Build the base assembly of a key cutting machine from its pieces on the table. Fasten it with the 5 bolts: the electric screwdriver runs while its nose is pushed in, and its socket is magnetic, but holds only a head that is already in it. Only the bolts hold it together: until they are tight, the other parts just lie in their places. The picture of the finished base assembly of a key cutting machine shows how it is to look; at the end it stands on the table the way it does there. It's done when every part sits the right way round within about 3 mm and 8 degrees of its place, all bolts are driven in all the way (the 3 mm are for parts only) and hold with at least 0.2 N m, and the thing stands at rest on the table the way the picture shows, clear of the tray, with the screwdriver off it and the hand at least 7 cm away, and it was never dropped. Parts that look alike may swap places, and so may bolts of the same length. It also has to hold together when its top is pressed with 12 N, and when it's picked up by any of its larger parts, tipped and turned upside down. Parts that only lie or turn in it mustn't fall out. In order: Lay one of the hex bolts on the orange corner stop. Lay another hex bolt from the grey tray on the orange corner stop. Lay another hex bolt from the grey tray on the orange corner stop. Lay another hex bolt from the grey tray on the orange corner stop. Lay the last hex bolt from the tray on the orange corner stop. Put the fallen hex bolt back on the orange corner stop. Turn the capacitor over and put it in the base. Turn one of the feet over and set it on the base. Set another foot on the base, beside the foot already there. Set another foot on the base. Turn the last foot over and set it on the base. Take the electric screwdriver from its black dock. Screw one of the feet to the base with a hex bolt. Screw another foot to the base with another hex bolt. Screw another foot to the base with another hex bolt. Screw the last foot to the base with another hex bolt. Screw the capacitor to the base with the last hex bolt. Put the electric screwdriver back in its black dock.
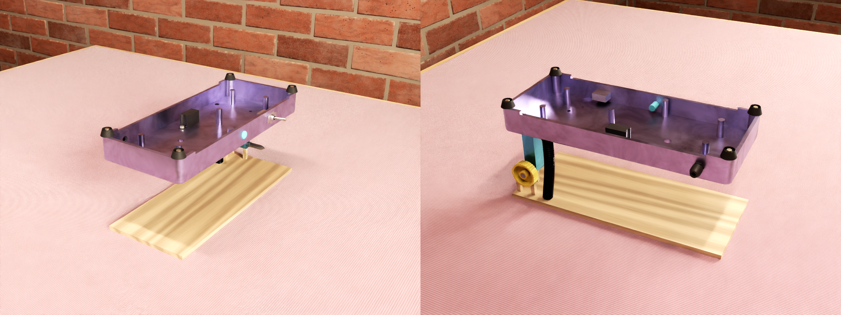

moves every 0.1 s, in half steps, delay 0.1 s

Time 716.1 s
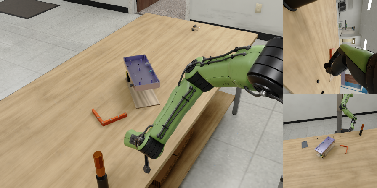C535 R491708459529570565409500541002t515535624i516559625m507545562r489543556e544622446

R500450500e502448494
R500462500e502460494
R500480500
hold
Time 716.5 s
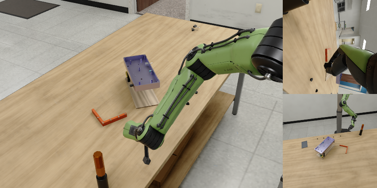C535 R492697459529570566409499541002t515535624i516559625m507545562r489543556e544611446

R500500500
hold
hold
hold
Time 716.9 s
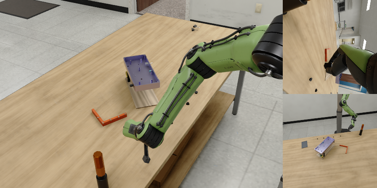C535 R491697459529570566409499541002t515535624i516559625m507545562r489543556e544611446

hold
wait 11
R491494495
R476484489501498498500
R458474480505496498500
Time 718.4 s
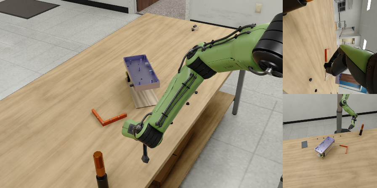C535 R490696458529570565409500541002t515535624i516559625m507545562r489543556e543611446

R443468475509500499500
R434460471510504497500
R428452469510506495500
R426444464508508495500
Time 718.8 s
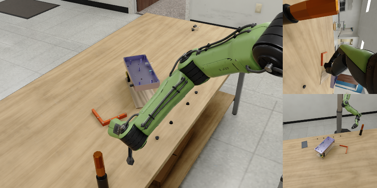C535 R477688452531565569409500542002t515535624i516559625m507545562r489543556e537613441

R429438463507508494500
R430434463503508493500
R430436463500508489500
R429446463494502487500
